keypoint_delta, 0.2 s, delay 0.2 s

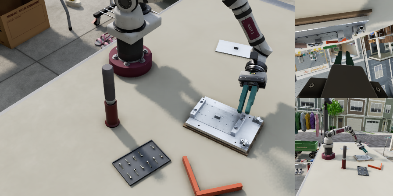R 307 735 724, -37 29 -88, 85 -28 -45, 12. Camera 821, 1 69 72, 100 -1 0

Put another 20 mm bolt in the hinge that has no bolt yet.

R456466446475558557452546539
